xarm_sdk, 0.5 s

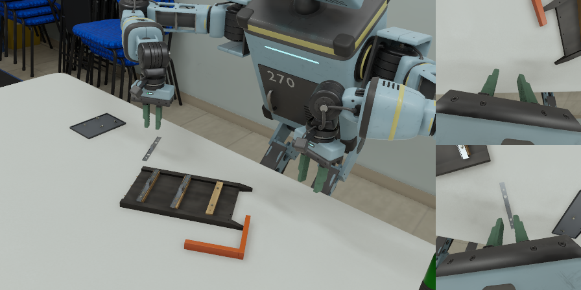R 427 -273 844, 0 0 -100, 47 -88 0, 22. L 402 226 878, -1 0 -100, -24 -97 0, 40. Base. Camera 1244 571 1461, -70 -51 -50, -63 77 8
right.set_servo_cartesian([427.1, -273.2, 844.0, 179.9, 0.1, 28.4])
right.set_gripper_position(170)
left.set_servo_cartesian([402.3, 226.4, 877.9, -180.0, 0.4, -14.2])
left.set_gripper_position(309)
base.move(0.0, 0.0, 0.0)

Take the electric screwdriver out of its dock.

right.set_servo_cartesian([427.6, -273.3, 848.7, 179.9, 0.2, 28.3])
left.set_servo_cartesian([403.4, 227.4, 878.9, -180.0, 0.4, -14.2])
left.set_gripper_position(541)
base.move(-0.1, 0.1, 0.0)
